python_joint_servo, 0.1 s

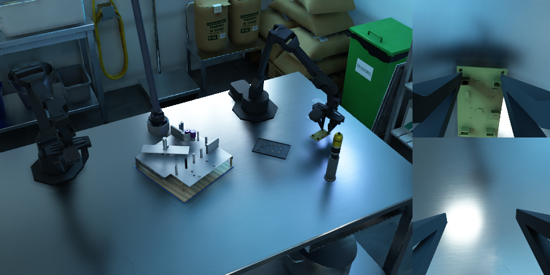R joints 10 -18 113 0 84 10, 322 -425 200, 0 0 -100, 1 100 0, 66. L joints -33 12 117 0 51 -109, 354 663 17, 0 0 -100, 97 23 0, 36. Camera 1635 -504 1308, -71 32 -63, 42 91 -1
right.servo_j([0.168, -0.306, 1.971, 0.003, 1.475, 0.179])
right.gripper.move(0.066)
left.servo_j([-0.579, 0.204, 2.048, -0.005, 0.891, -1.910])
left.gripper.move(0.036)

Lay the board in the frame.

left.servo_j([-0.579, 0.192, 2.046, -0.004, 0.903, -1.910])
left.gripper.move(0.031)
